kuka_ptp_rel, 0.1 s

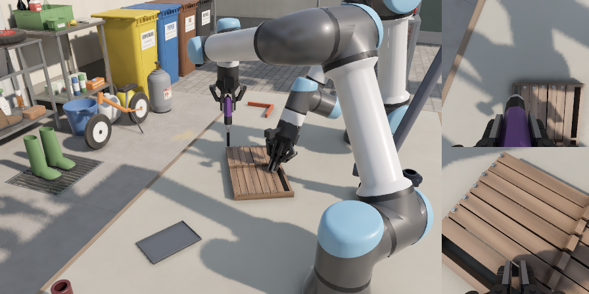R joints 35 12 142 178 80 -23, 323 -17 813, 22 38 -90, 87 -50 0, 9. L joints 38 31 73 105 90 155, 529 -122 958, 2 -2 -100, -90 -44 -1, 28. Camera 72 1046 1454, 34 -82 -47, -93 -38 -2

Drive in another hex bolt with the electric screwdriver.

R: GRIP(9.5)
L: PTP_REL {A1 0.15, A2 -0.15, A3 -0.02, A4 -0.16, A5 0.00, A6 0.15}
L: GRIP(18.3)
